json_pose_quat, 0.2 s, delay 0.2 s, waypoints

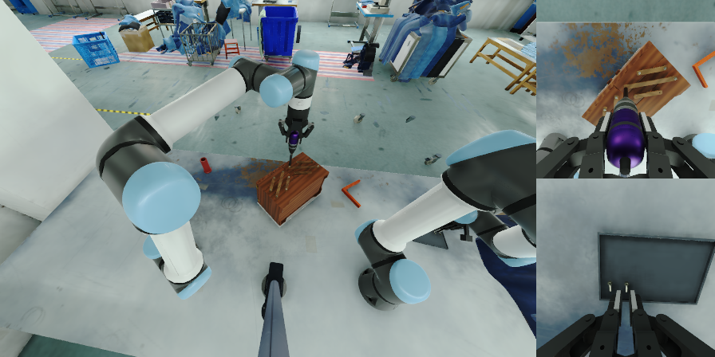R 350 -746 40, 0 1 -100, 4 100 1, 9. L 484 -10 378, -1 1 -100, 0 -100 -1, 35. Camera -87 11 856, 60 9 -80, 15 -99 0
{"right": {"position": [0.350, -0.746, 0.040], "rotation": [0.002, 0.022, 1.000, 0.005], "gripper": 0.009}, "left": {"position": [0.484, -0.010, 0.378], "rotation": [0.004, -1.000, -0.001, 0.003], "gripper": 0.035}}

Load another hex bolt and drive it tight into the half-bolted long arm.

{"right": {"position": [0.349, -0.745, 0.026], "rotation": [0.003, 0.024, 1.000, 0.004], "gripper": 0.010}, "left": {"position": [0.484, -0.010, 0.377], "rotation": [0.004, -1.000, -0.001, 0.002], "gripper": 0.026}}
